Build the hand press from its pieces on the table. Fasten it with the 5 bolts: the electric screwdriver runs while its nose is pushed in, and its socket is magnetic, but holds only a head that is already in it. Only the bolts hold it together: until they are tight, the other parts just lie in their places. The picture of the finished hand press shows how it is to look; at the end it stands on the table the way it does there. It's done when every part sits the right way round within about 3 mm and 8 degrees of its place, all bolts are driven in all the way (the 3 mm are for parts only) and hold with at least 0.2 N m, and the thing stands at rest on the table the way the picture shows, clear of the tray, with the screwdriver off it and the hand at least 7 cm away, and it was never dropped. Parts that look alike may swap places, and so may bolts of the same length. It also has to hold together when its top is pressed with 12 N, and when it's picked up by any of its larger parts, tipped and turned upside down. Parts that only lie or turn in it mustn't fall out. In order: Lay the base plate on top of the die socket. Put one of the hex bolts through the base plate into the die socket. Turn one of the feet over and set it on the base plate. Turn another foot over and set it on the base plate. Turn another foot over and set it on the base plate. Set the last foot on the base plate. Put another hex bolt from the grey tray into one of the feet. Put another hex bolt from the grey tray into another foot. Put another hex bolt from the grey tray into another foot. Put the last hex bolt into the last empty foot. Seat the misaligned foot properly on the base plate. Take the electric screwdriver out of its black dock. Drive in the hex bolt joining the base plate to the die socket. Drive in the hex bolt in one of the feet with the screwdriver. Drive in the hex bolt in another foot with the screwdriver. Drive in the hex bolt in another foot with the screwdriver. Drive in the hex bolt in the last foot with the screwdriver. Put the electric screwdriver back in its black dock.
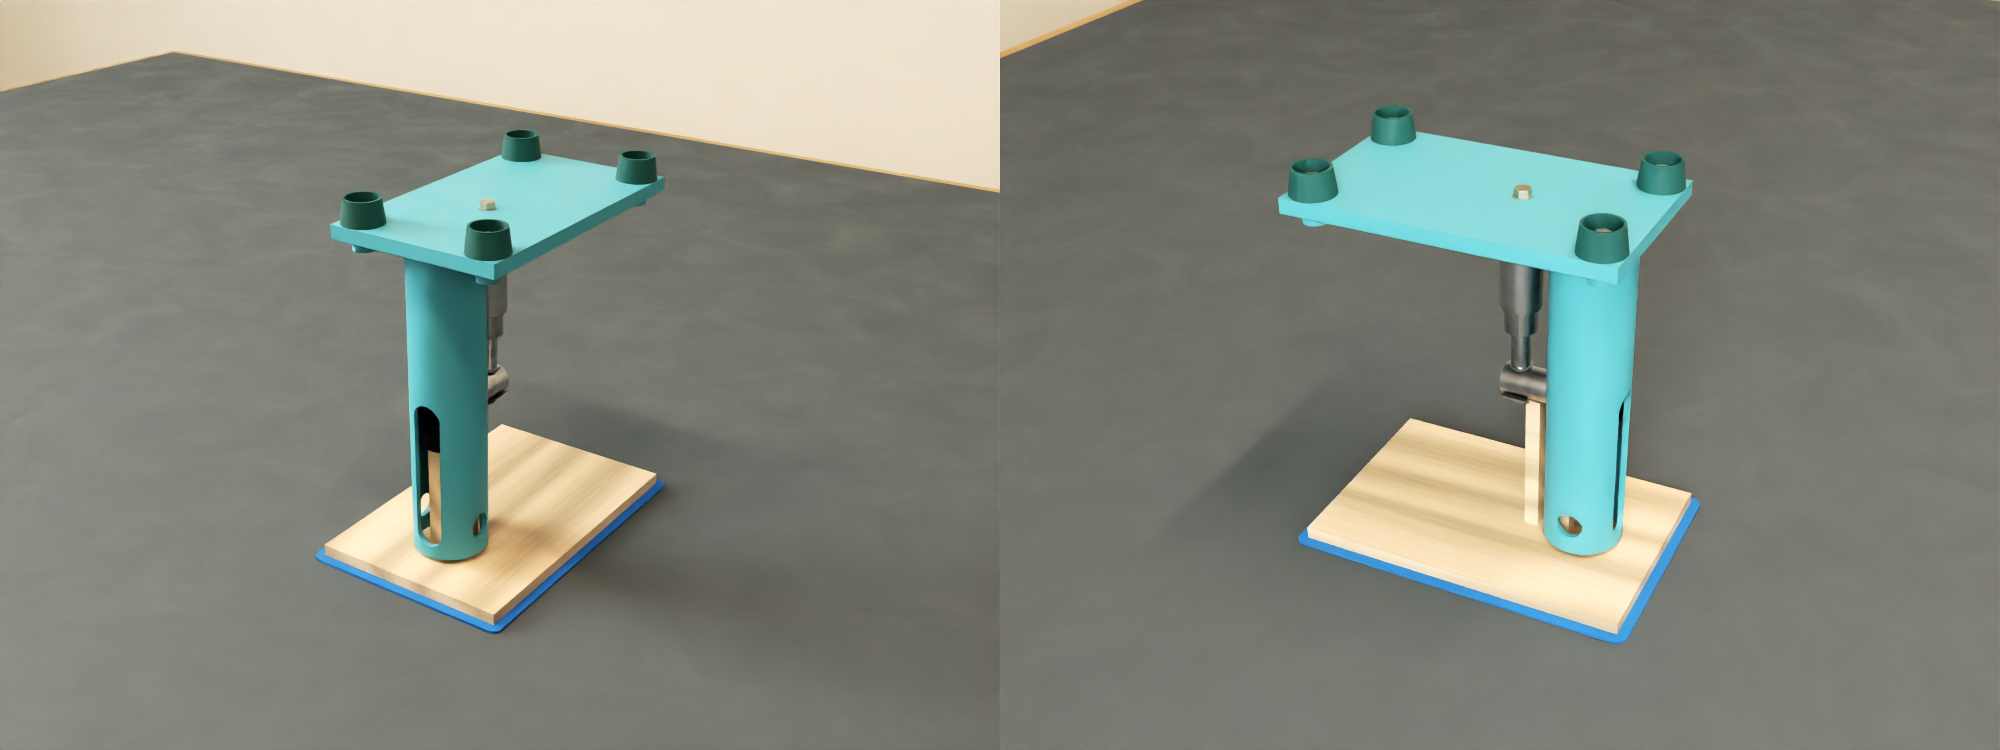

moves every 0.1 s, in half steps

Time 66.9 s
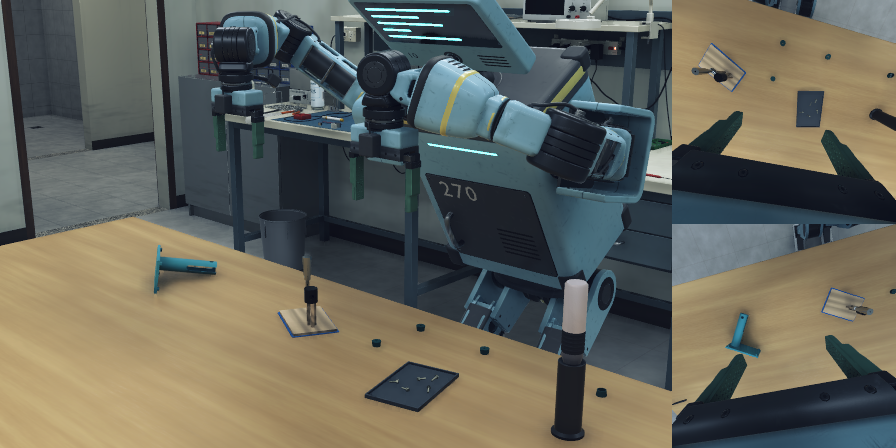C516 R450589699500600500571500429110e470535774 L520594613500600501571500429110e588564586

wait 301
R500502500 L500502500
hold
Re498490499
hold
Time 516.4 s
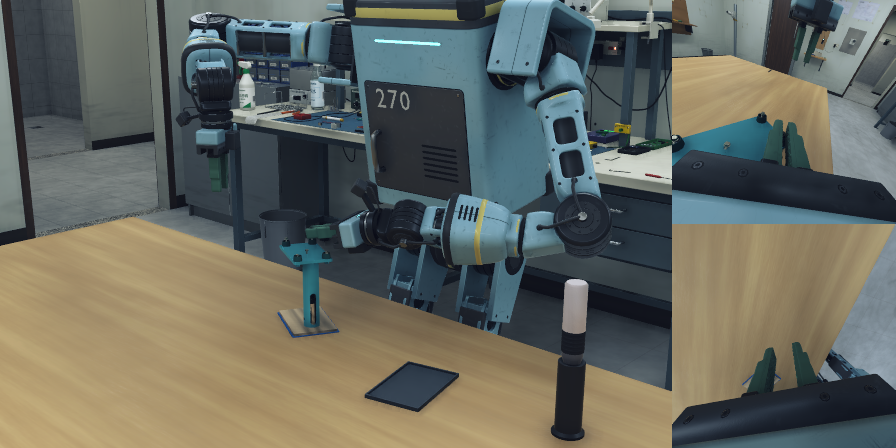C516 R438609707500600500526500597024e426535780 L485623673415520549550498587006e606607625

L500500503
L502502504
hold
L500502500
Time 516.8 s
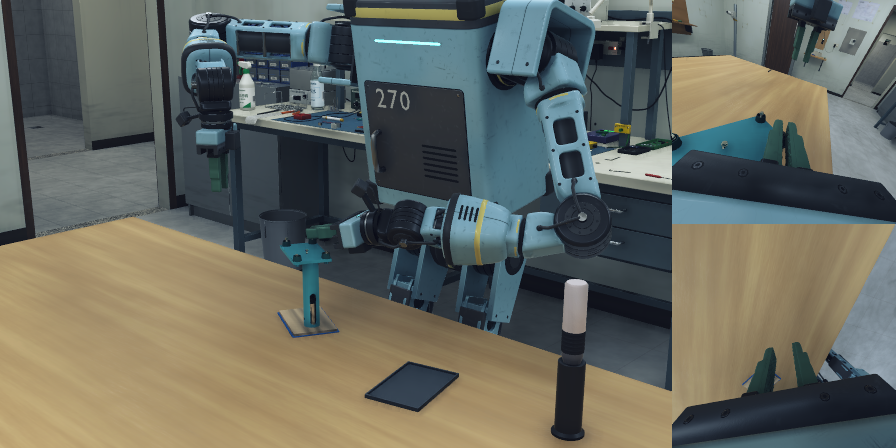C516 R438609707500600500526500597024e426535780 L486623673415520549550498587006e607608625

L498502499
L500502500
hold
hold
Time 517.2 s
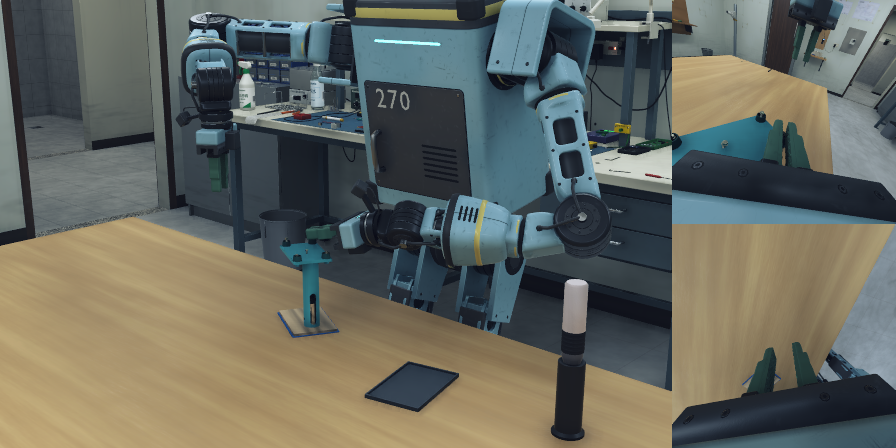C516 R438609707500600500526500597024e426535780 L486623673415520549550498587006e606608625

hold
hold
L500500500500500500515
L500500500500500500507
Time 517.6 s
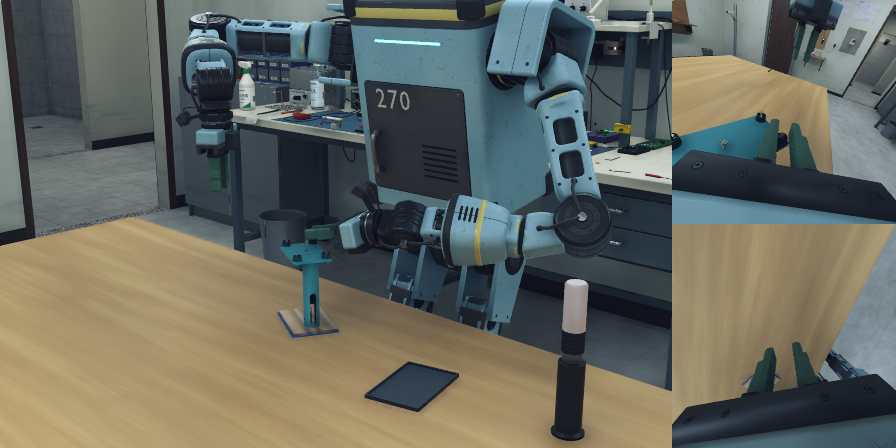C516 R438609707500600500526500597024e426535780 L486623673415520549550498587021e607608625

hold
hold
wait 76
R500500500500502500504
R509498492500500500500 L500494500
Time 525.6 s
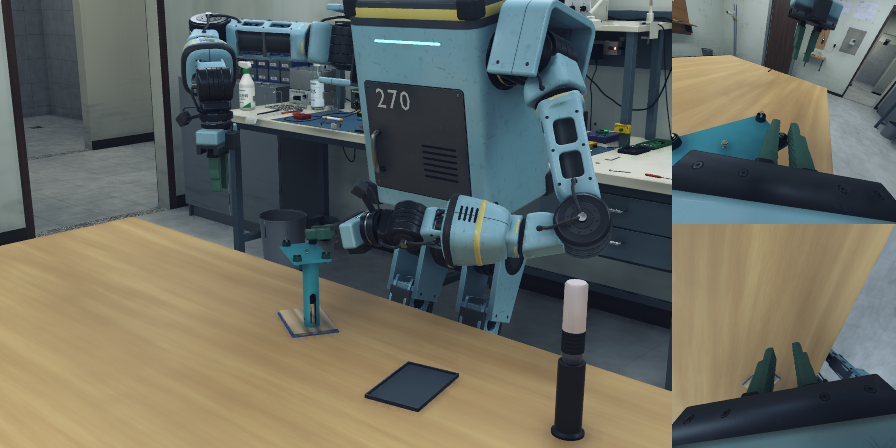C516 R438609707500600500526500596027e426535780 L486623673415520549550498587013e607608625

R521492479500494500500 L501484498
R539488462500488500500 L513476493
R552486449500484500500e493484434 L531472483
R560486438500478500500 L549470469500502497500
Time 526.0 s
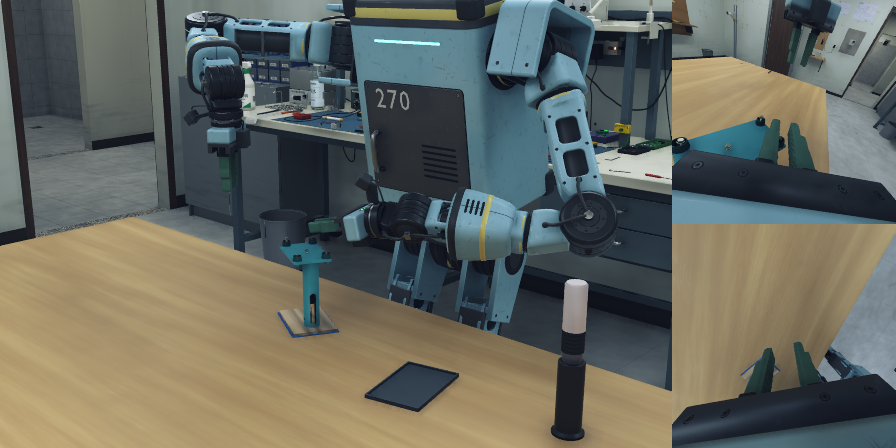C516 R445607699500600500519500598028e425533771 L489618671415520549550498587013e610606624

R565486432500472500504 L564466456496506492500
R568490431500470500500 L573468445491510485500e554420433
R568494431500470500500 L574472436486516479500
R570500432498470499500e516494404 L575480429481520473500
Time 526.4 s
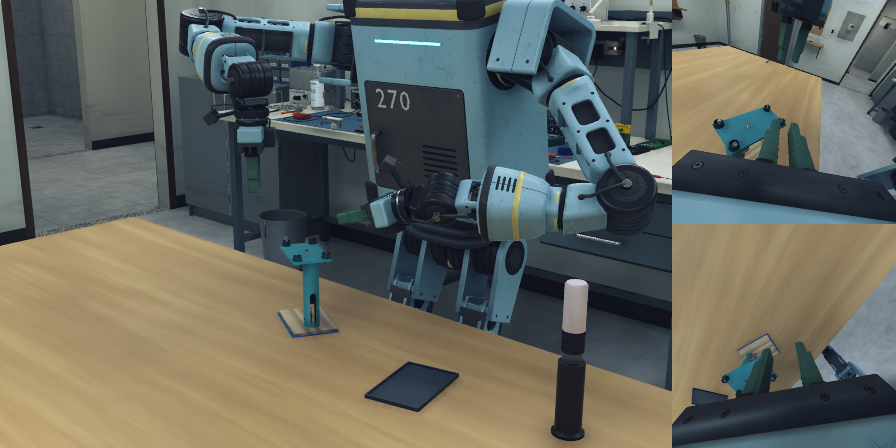C516 R460604685500600501497499600032e425531751 L504612660421532553555498583013e622590612

R570508432498470499500 L574486423476524469500
R561522441500474500500 L574492421472526468500
R551538453500480500503 L572496416468528466500
R532548469498486499500 L567496416466530466500
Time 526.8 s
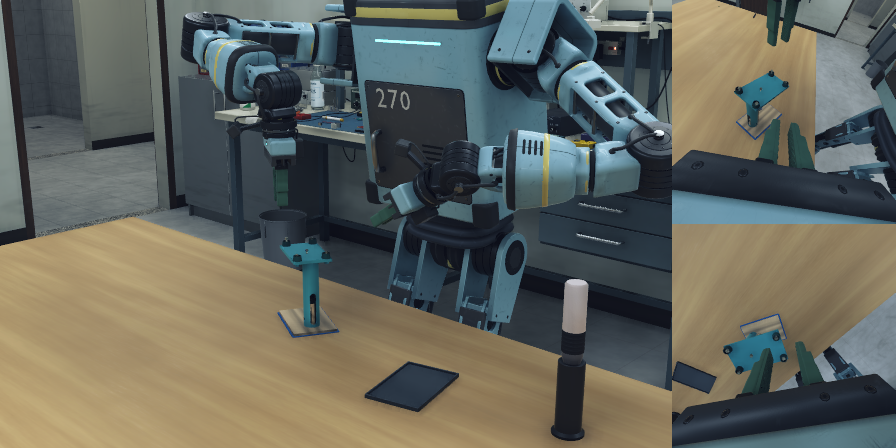C516 R473609672500600501478499598035e430533732 L520610643442559556569499572013e628572603

R514558485498492499494 L567498416464530468500
R502554497 L566500414462528468500
R500544500e503518492 L565500409458530470500
R500526500 L563500405458530473500
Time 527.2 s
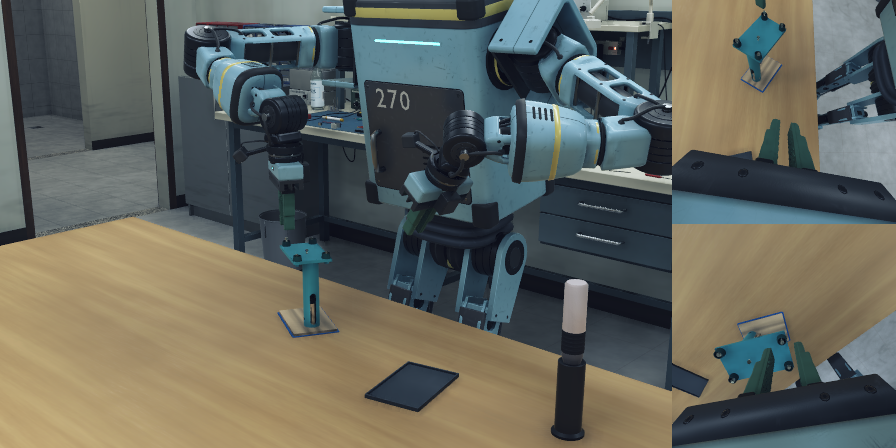C516 R475620670500600500474500597029e431540728 L534609625470584545583500556013e628564600

L563500402457528474500
L561500401457528477500
L560500400459526481500
L558500401462524484500
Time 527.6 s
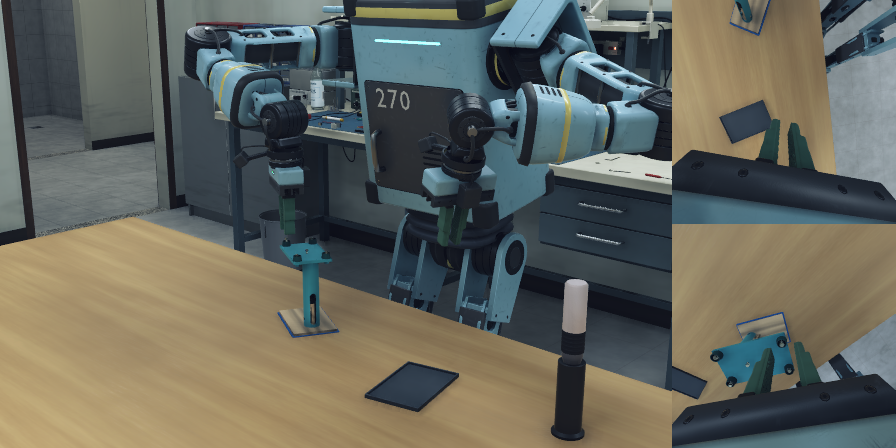C516 R475621670500600500475500597029e432540728 L546609607490596524592500540013e630558599

R500500500 L554498403467520487500
L546498414473516492500
L534498436484510495500
L520500460490506497500
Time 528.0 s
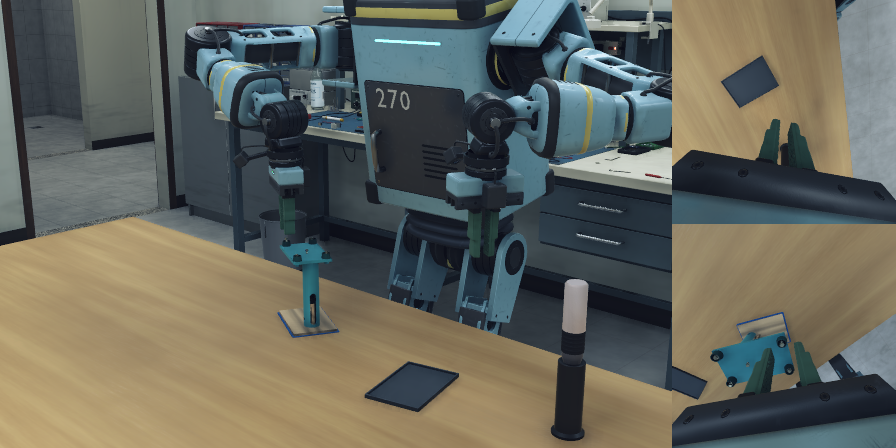C516 R475621670500600500475500597029e432540728 L558609587499600503596500527013e634554600

hold
hold
L500500500
hold
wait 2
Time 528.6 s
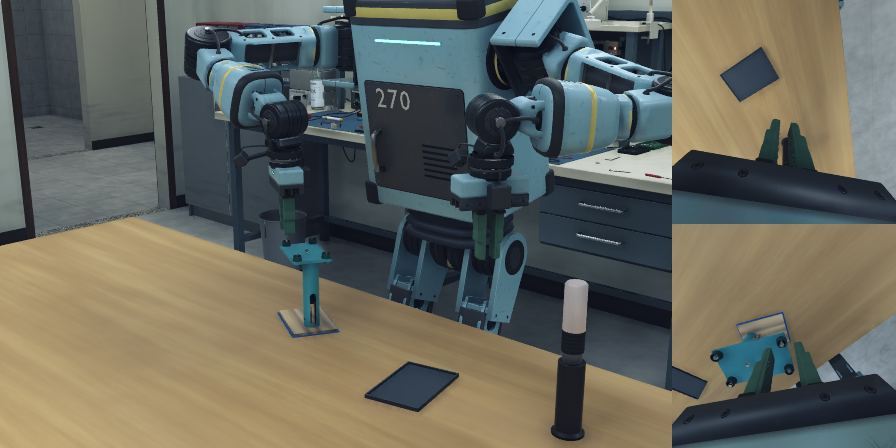C516 R475621670500600500475500597029e432540728 L559609585500600501597500526013e635554600

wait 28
R501506498500500500497
R501518496
R501528496500500500507
R501528496
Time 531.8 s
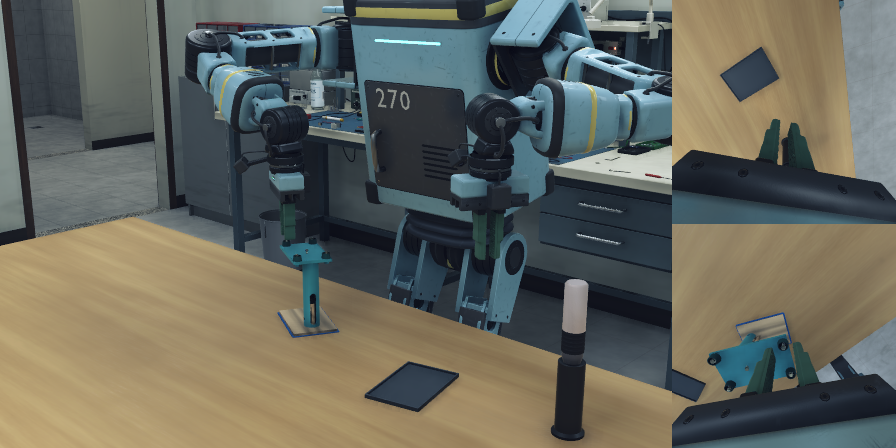C516 R475625669501600500474500597026e432542727 L559609585500600501597500526013e635554600

R500520500
R500510500
hold
R500500500
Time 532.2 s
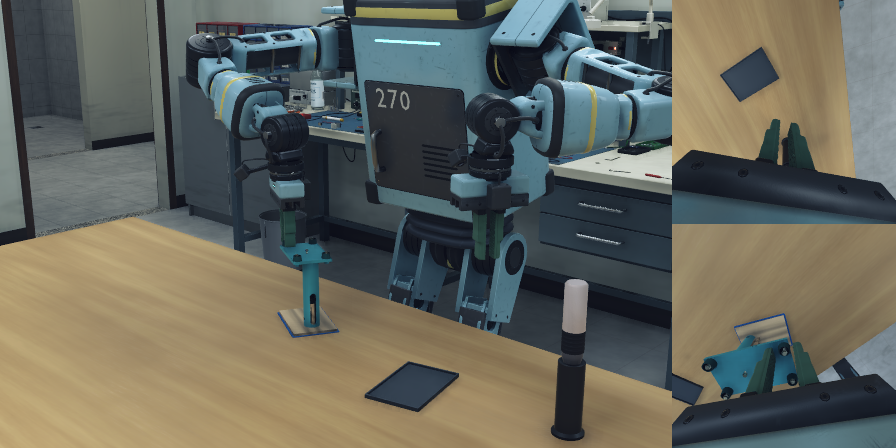C516 R475627669500600500475500597026e432544727 L559609585500600501597500526013e635554600

R500500500500500500474
hold
hold
hold
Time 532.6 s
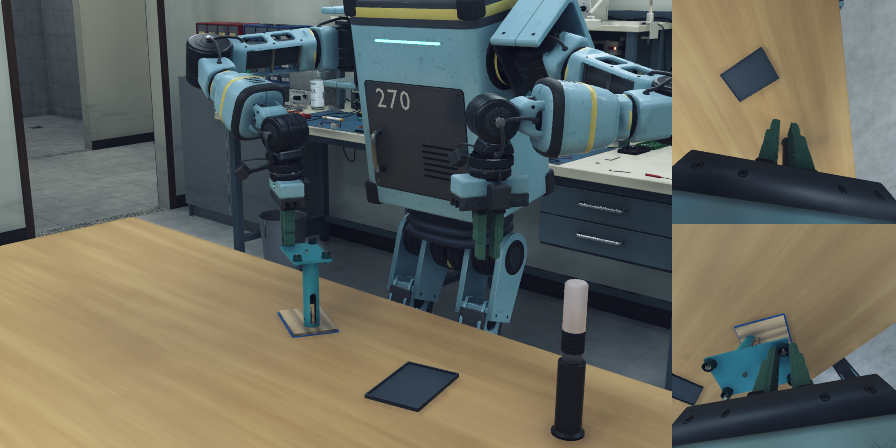C516 R475628669500600500475500597015e432544727 L559609585500600501597500526013e635554600

hold
hold
hold
hold
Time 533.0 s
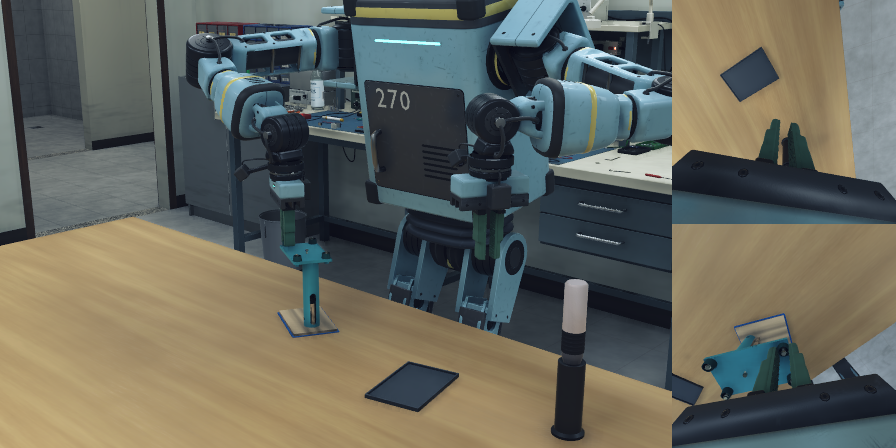C516 R475628669500600500475500597015e432544727 L559609585500600501597500526013e635554600

hold
hold
hold
R500498500
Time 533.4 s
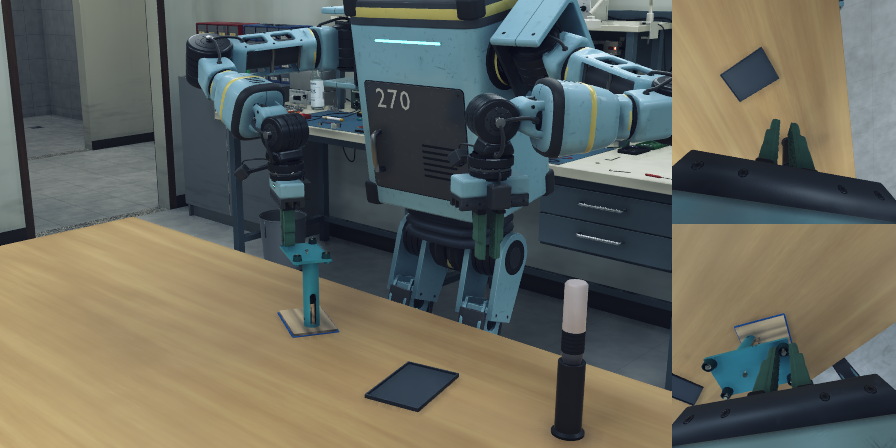C516 R475627669500600500475500597015e432544727 L559609585500600501597500526013e635554600

R500496500
R497496500
R496500499
R497500498
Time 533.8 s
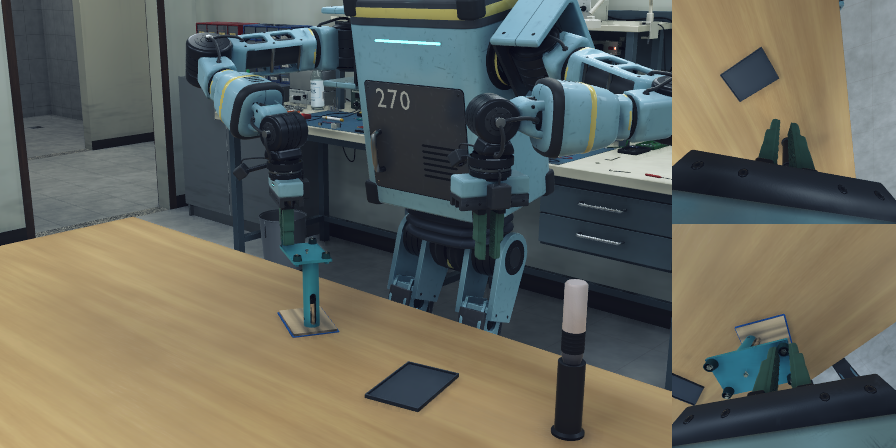C516 R475627669500600500475500597015e432544727 L559609585500600501597500526013e635554600

R497500498
R498502499
hold
R500502500
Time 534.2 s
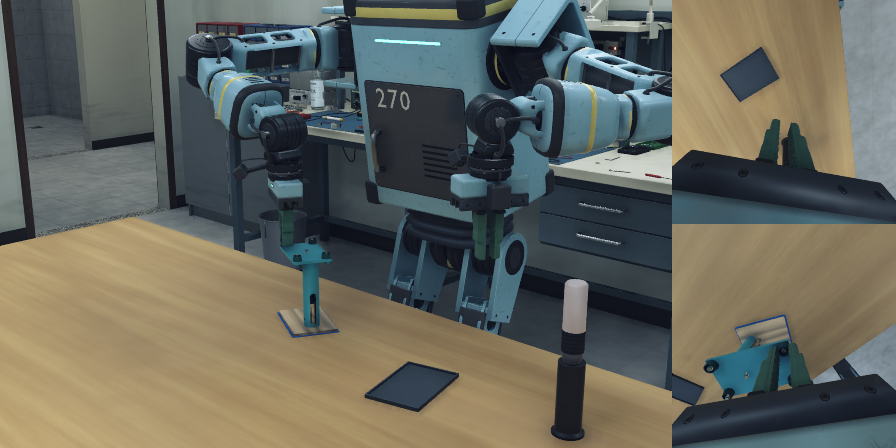C516 R475627669500600500475500597015e432544727 L559609585500600501597500526013e635554600

R500502500
hold
hold
hold
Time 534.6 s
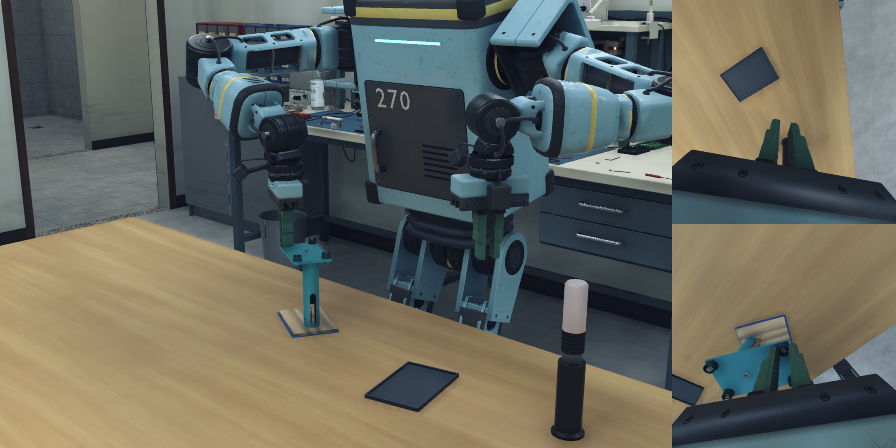C516 R475628669500600500475500597015e432544727 L559609585500600501597500526013e635554600

hold
hold
hold
R500502500
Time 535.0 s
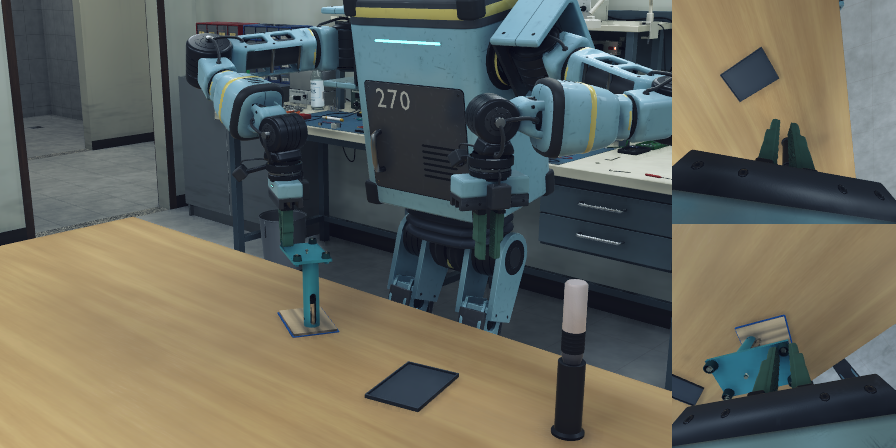C516 R475628669500600500475500597015e432544727 L559609585500600501597500526013e635554600

hold
hold
hold
hold
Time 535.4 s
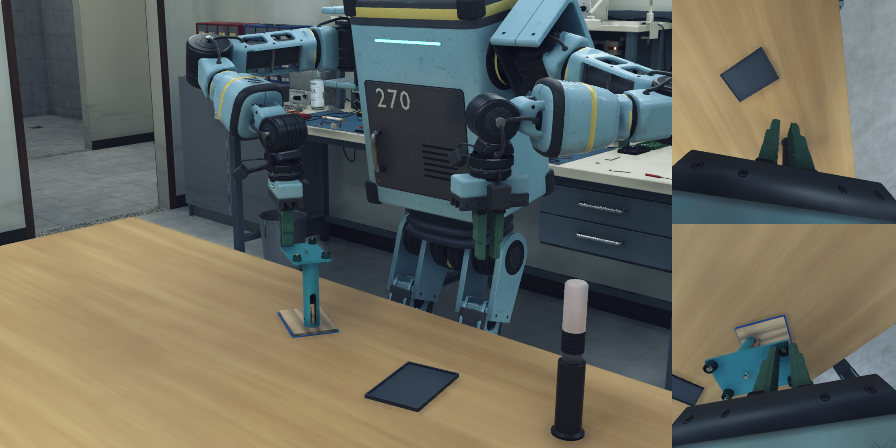C516 R475628669500600500475500597015e432544727 L559609585500600501597500526013e635554600

hold
hold
R500502500500500500515
R500502500500500500509
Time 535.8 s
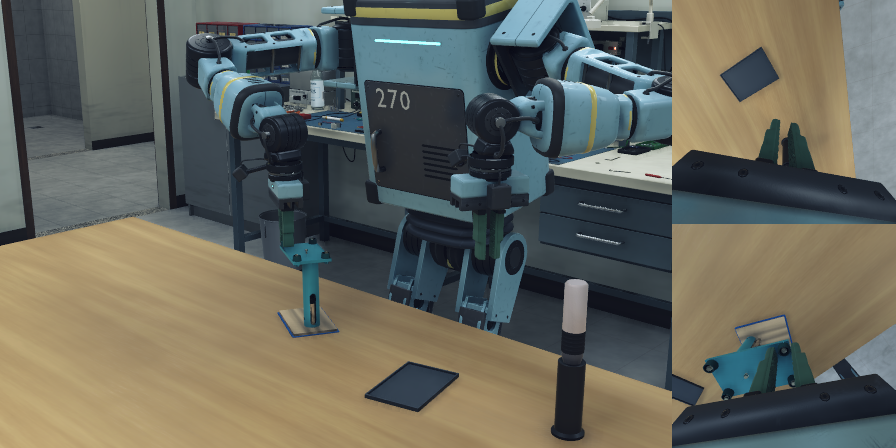C516 R475628669500600500475500597027e432544727 L559609585500600501597500526013e635554600

hold
hold
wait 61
L501498498500500500513
R500488500 L508490486
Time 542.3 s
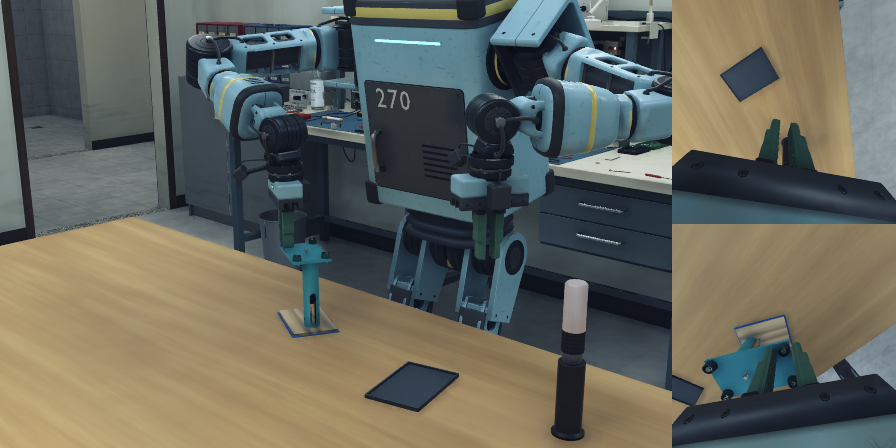C516 R475628669500600500475500597024e432544727 L559609585500600501597500526013e635554600

R500472500 L519478469500500500525
R497454500500502500500 L532466449
R494442505500504500500 L543458435500500500511
R480440520500510500500 L549454427
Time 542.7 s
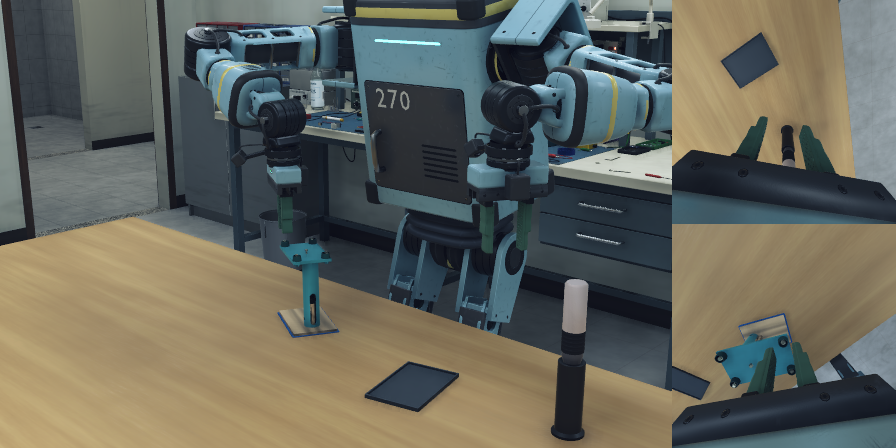C516 R474619669500600500476500597024e431539729 L565602574500600501597500526050e638550602

R465446539500516500500e481462554 L549454424500500500510
R449458554500522500500 L550458422
R438468564500526500500 L551466418
R436482567501528498500 L549482424
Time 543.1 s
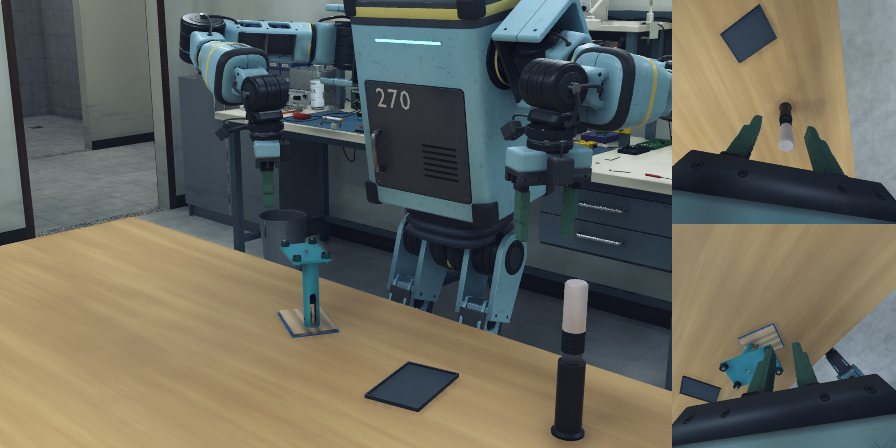C516 R464609680500600500491500600024e426533744 L576593557499600501597501526060e639547602

R435488568501530498500 L542498432
R435496568502530501500e492494592 L529520452
R433498567502528501500 L515540474
R434500566500526500500 L507548490
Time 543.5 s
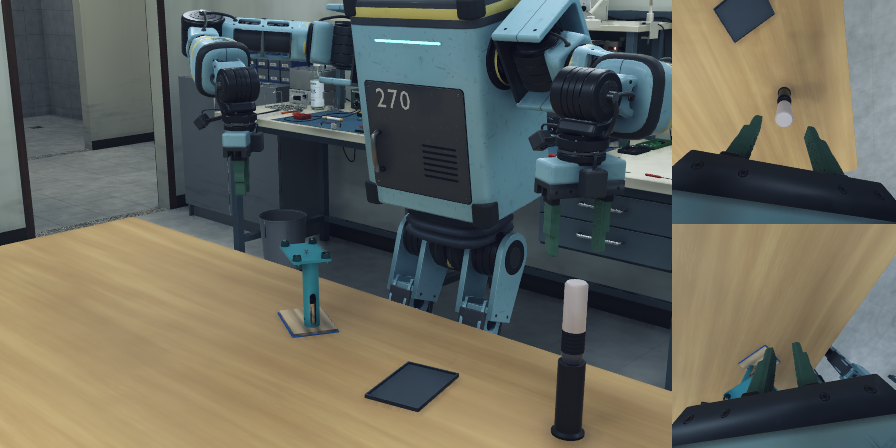C516 R451608693500600500511500599024e424533765 L583595547499600501597501526060e637549601

R441504563500522500500 L501542498
R451504553502516501500 L499526502
R464504538502510501500
R480502520
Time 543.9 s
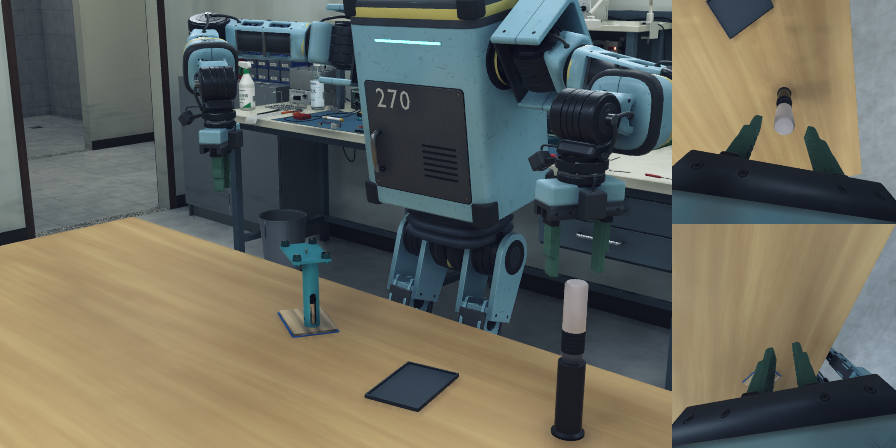C516 R440608705500600500525500597024e426535780 L583602547499600501597500526060e638550601

hold
hold
hold
hold
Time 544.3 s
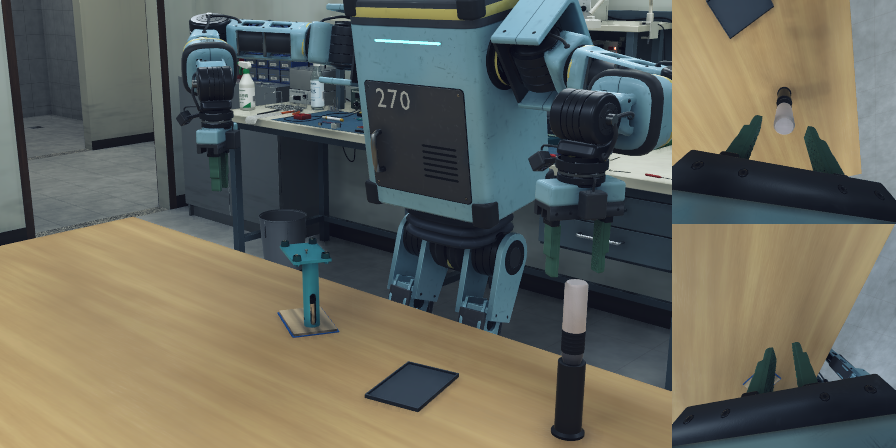C516 R438608707500600500526500597024e426535781 L583602547499600501597500526060e638550601

hold
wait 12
L500500500500500500496
L502510497e503494500
Re500494500 L505524494498500499500
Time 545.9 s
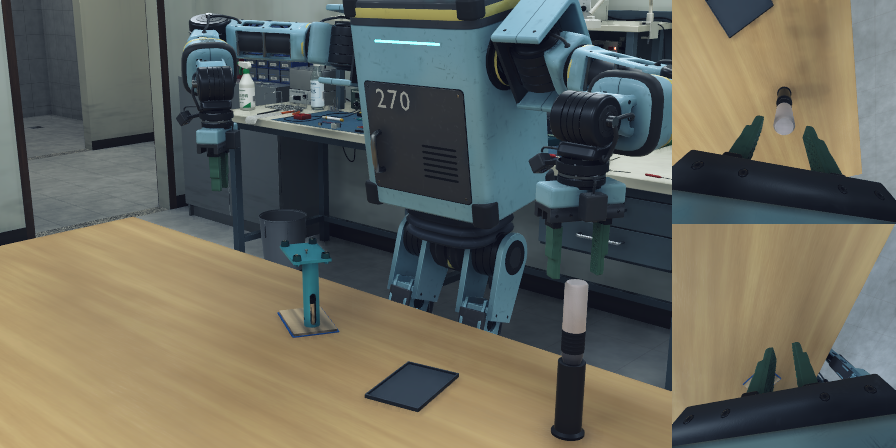C516 R438609707500600500526500597024e426535781 L584604546500600501597500526056e638549601

L505544494497500498500
L502562497
L503578500
L500568497
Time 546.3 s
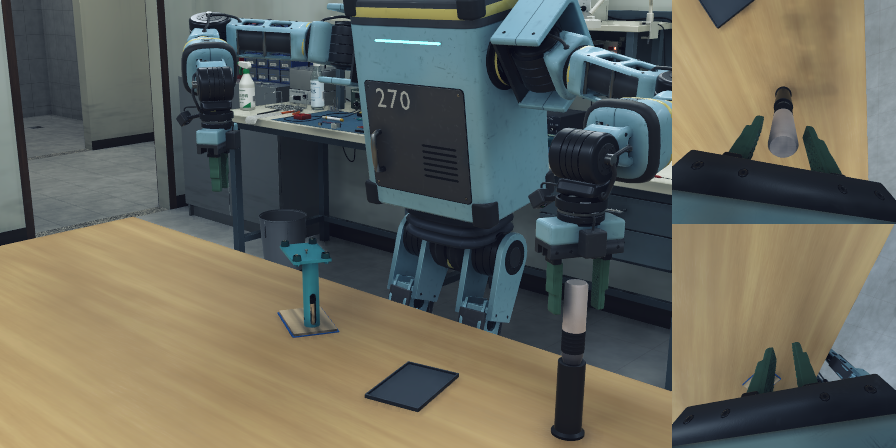C516 R438608707500600500526500597024e426534780 L584617545501600499597500526056e637552601

L500552497
L501536498
L500520500
hold
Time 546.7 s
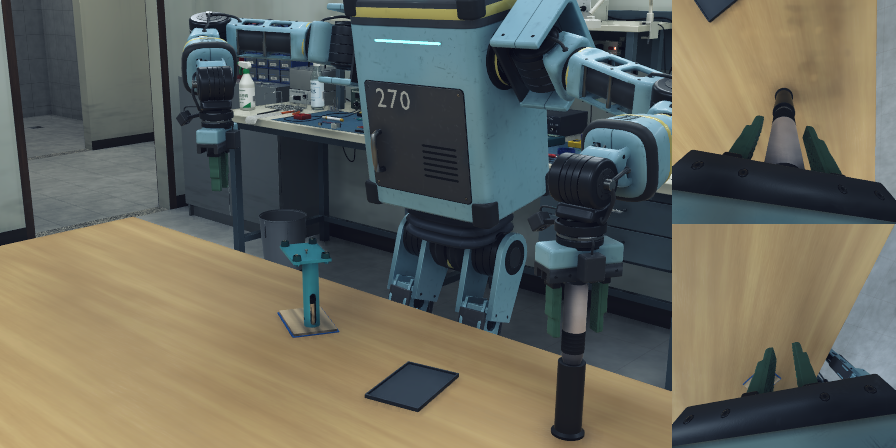C516 R438608707500600500526500597024e426534780 L584624545501600499597500526056e636555601

hold
L500500500500500500460
L500500500500500500460
L500500500500500500460
L500500500500500500460
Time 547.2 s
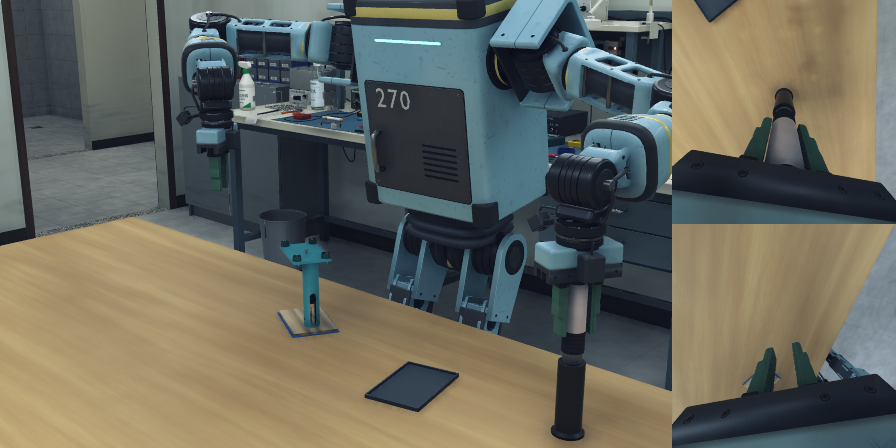C516 R438608707500600500526500597024e426534780 L584624545500600499597500526032e636555601

L502500501500500500468
hold
hold
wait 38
L500490500
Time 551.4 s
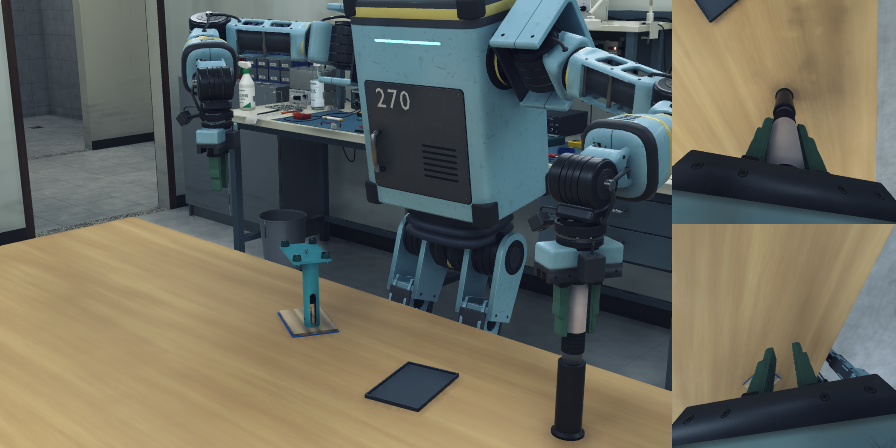C516 R438608707500600500526500597024e426534780 L584624545500600499596500526032e636555601

L500476500
L500454500
L498432499
L498414499
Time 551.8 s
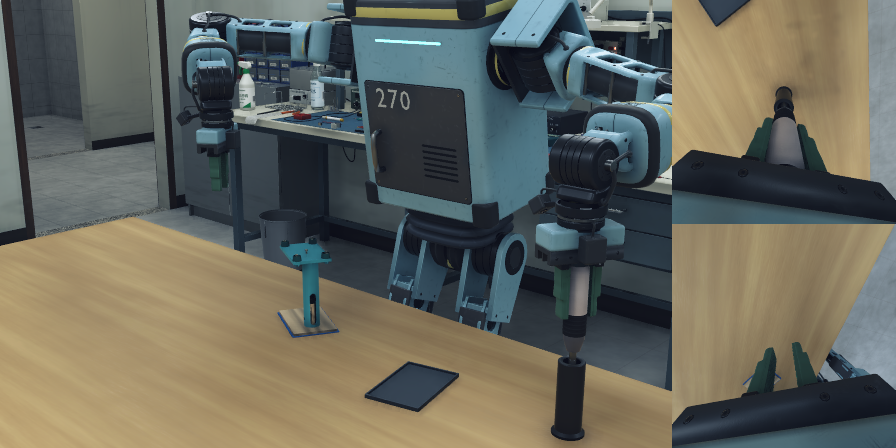C516 R438608707500600500526500597024e426534780 L584615545500600499597500526032e637552601

L500402500
L501396498
L498394499
L492402507
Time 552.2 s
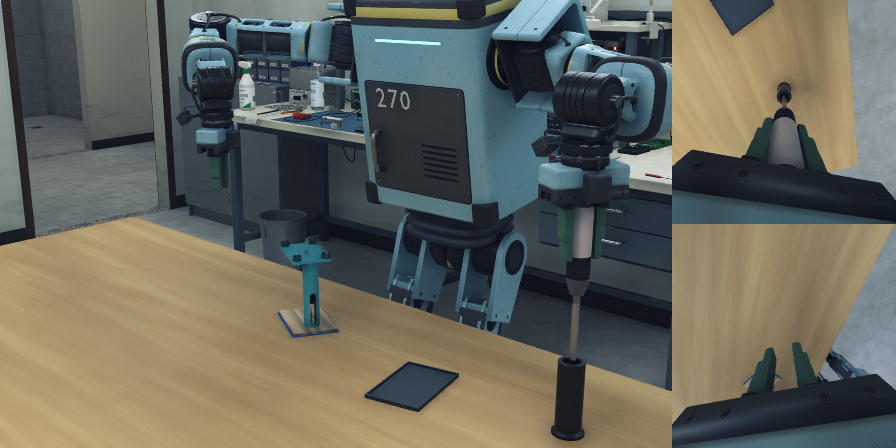C516 R438608707500600500526500597024e426534780 L584594545500600499597500526032e637548601

L483412515
L467424533
L451434551
L440444562
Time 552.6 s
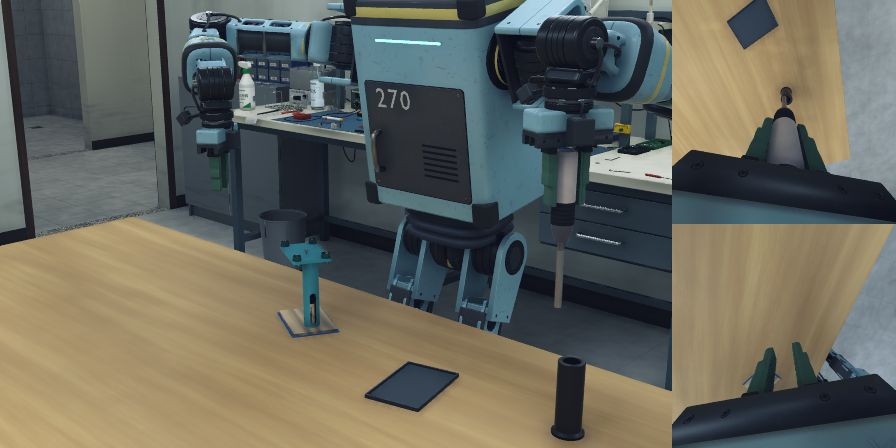C516 R438608707500600500526500597024e426534780 L578577552501600499597500526032e634546599

L436450567e473494486
L432458572e473484486
L431464573502500501500e471476485
L431468573e468472486
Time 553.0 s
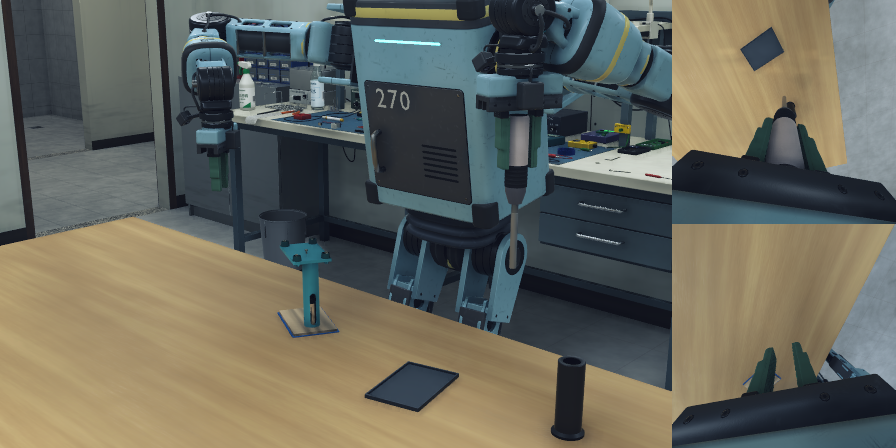C516 R438608707500600500526500597024e426534780 L563567567501600499597500526032e628543596

L430472575e463470486
L427472575e459464488
L426476577e454458487
L427480575e450454489
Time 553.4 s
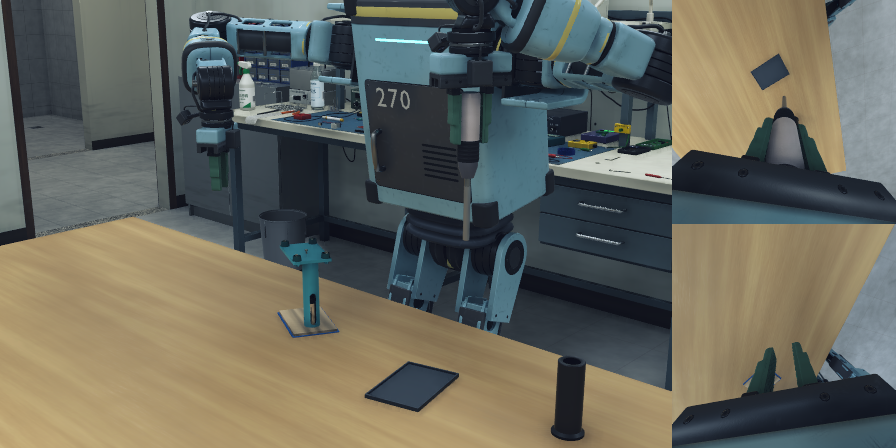C516 R438608707500600500526500597024e426534780 L548562583500600499597500526032e619535593

L429482576502500501500
L429480576e440460492
L427490578
L427488578e427470497
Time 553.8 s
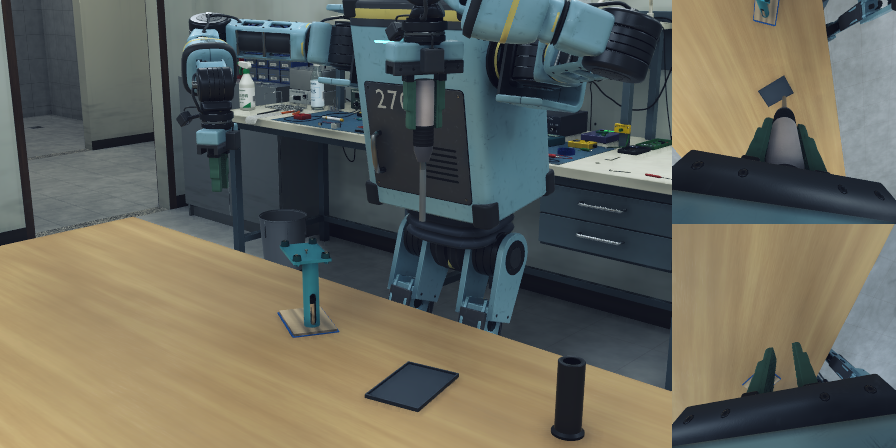C516 R438609707500600500526500597024e426535780 L533559599501600500597499526032e605528591

L427486578
L429492576502500501500
L429498576
L427498575
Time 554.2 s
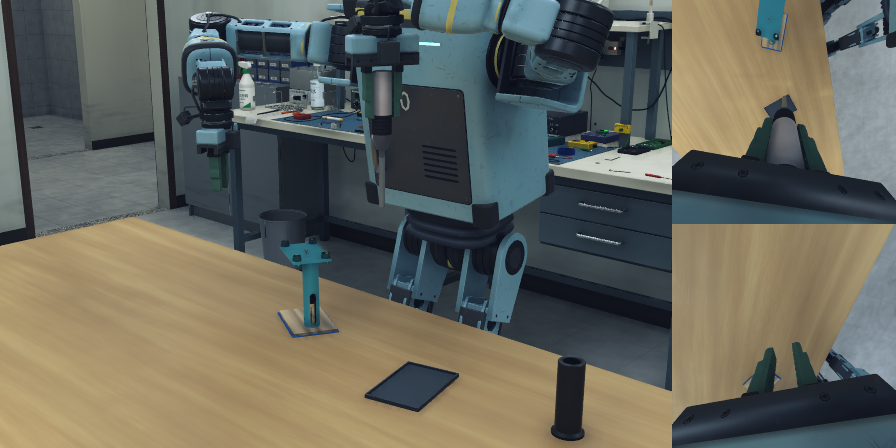C516 R438608707500600500526500597024e426534780 L517557616500600500597500526032e587523592

L427500575e413482521
L426506577
L429508576
L430520575
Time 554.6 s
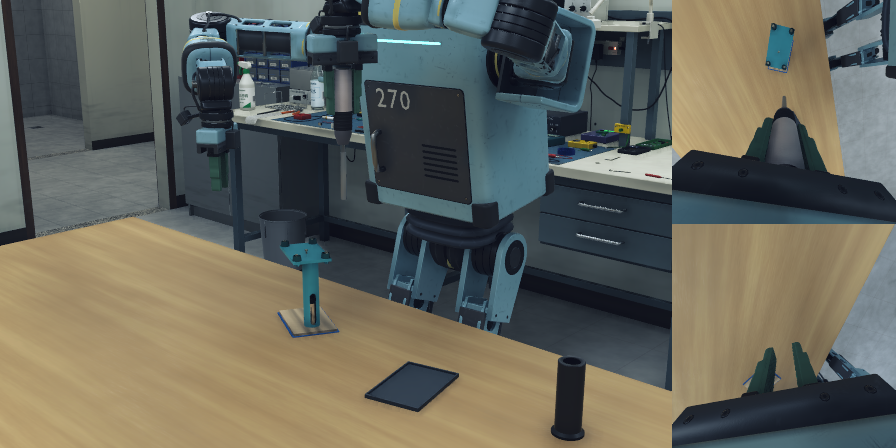C516 R438608707500600500526500597024e426534780 L503558630500600500597500526032e568520597

L431528573
R500500500 L441542560502500501500e436510531
L456556544
L476554525
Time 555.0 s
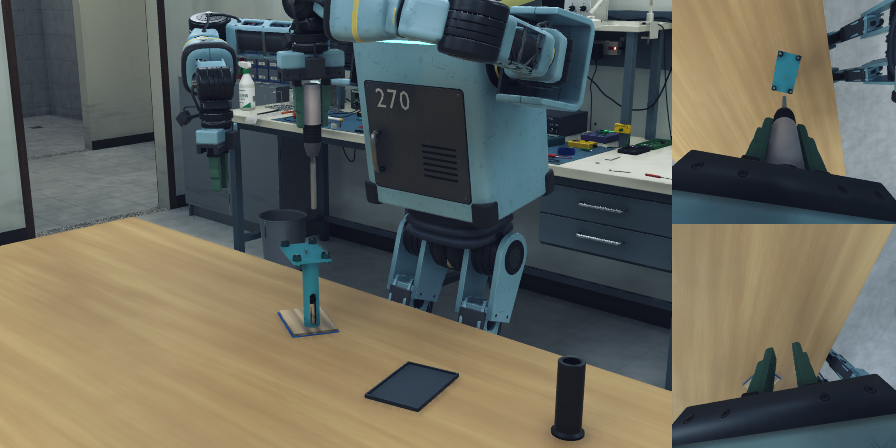C516 R438608707500600500526500597024e426534780 L489566644501600501597499526032e553523604

L491544508
L500526500
hold
hold
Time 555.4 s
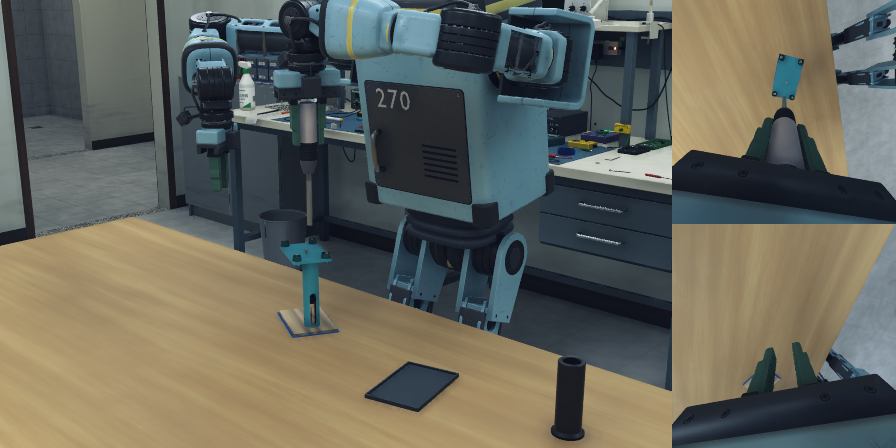C516 R438608707500600500526500597024e426534780 L487574647500600501597500526032e552526604

hold
hold
hold
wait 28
L500504500
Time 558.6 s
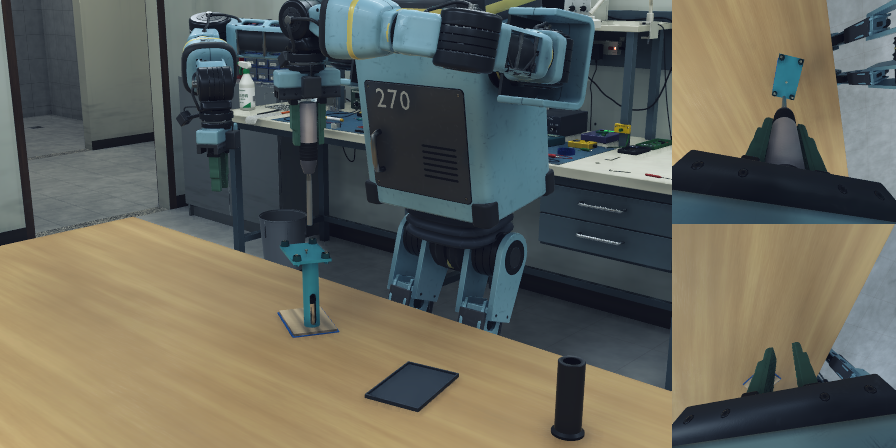C516 R438608707500600500526500597024e426534780 L487574646500600501597500526032e552526604

L500516497
L501532496
L501544496
L501548496
